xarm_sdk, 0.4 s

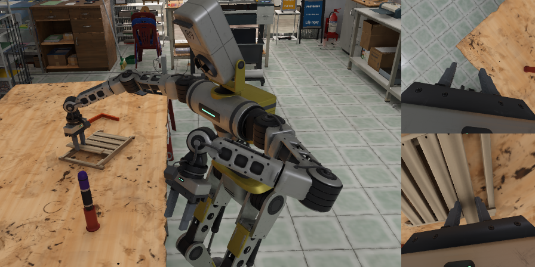R 391 -639 818, -1 0 -100, 84 55 -1, 33. L 418 289 1048, 42 4 -91, 9 -100 0, 52. Base. Camera 759 916 1664, -49 -73 -47, -82 57 -2
right.set_servo_cartesian([391.3, -638.8, 817.9, -179.3, -0.3, 123.2])
right.set_gripper_position(254)
left.set_servo_cartesian([417.9, 288.8, 1047.7, -179.7, -24.7, 4.8])
left.set_gripper_position(401)
base.move(0.0, 0.0, 0.0)

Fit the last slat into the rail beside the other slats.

right.set_servo_cartesian([384.3, -627.8, 810.5, -170.9, -4.2, 123.2])
right.set_gripper_position(177)
left.set_servo_cartesian([418.2, 288.8, 1047.9, -179.7, -24.7, 4.8])
base.move(0.0, 0.1, 0.0)
